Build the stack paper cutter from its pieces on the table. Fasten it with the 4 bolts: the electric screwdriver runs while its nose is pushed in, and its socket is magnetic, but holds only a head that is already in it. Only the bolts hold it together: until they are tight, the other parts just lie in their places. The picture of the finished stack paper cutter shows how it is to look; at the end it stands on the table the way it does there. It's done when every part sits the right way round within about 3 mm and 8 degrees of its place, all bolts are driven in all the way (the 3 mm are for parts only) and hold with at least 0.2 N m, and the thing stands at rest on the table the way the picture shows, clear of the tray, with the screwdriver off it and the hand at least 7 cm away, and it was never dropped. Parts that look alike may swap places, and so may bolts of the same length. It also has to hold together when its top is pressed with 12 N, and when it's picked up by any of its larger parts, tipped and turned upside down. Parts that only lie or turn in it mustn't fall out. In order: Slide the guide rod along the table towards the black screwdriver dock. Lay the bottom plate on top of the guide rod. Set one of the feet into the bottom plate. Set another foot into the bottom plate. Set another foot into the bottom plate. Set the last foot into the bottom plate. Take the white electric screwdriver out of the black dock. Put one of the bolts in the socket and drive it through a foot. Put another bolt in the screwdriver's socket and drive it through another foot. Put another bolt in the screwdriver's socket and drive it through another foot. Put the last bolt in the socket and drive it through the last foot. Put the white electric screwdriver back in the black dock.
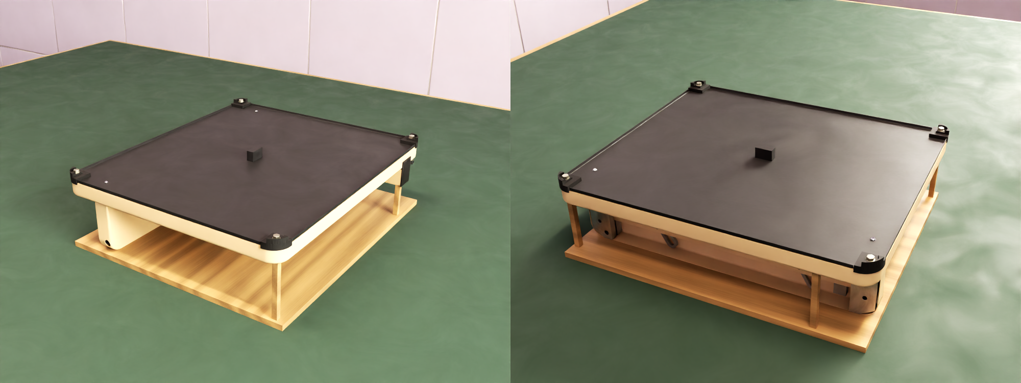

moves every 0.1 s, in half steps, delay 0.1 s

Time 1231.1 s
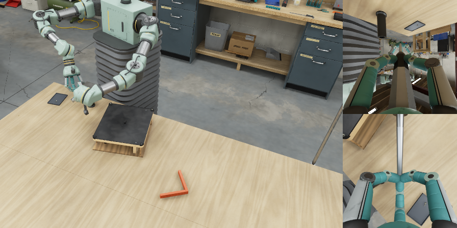C538 R384757620522587457403525501000t500492632i507504633m494503633e326683694 L398739590463549579430541442022t500518645i512492647m480487646e471700592

R503492501t500505497m506496495 Lt502485493
Ri493496495m507496495 Lt502485492i476507486
Rt500504498i495497497m505497496 Lt502485492
Lt502485492
Lt502485493i475508486m526515483
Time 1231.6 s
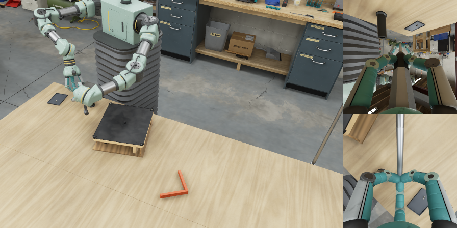C538 R384757620519592465402522504000t500493633i507504633m494504633e328679691 L398739590463549579430541442022t500518645i512492647m480487646e471700592

Lt502485493
Lt502485492
Lt502485492i474508485
Lt502485492i474508484
Lt502485492
Lt502485492i475508485
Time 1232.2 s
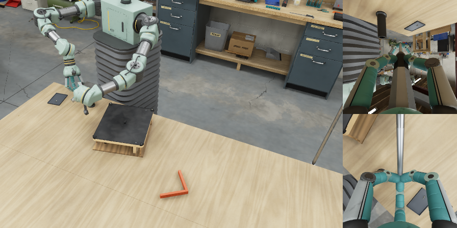C538 R384757620519592465402522504000t500493633i507504633m494504633e328679691 L398739590463549579430541441022t500518645i512492647m480487646e471700592

Lt502485492
Lt502485492
R499498503 Lt502485492
R499500507 Lt502485492
R494502511t500503498 Lt502485492
R493506519t500502498i496497497m504497497 Lt502485492i474508484
R490506522i497498498 Lt502485492
Rt500502499m503498498 Lt502485492
R497502512t500502499 Lt502485492
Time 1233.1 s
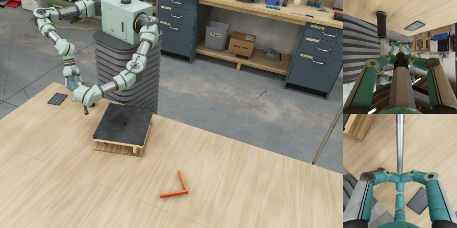C538 R383758622519592465402522504000t500492633i507504633m494503633e327680693 L398739590463549579430541442022t500518645i512492647m480487646e471700592

Lt502485492
R500500504 Lt502485492
Rt500501499i498499499m502499498 Lt502485492
Lt502485492
Lt502485492
Lt502485492
Lt502485492
Lt502485492
Lt502485492
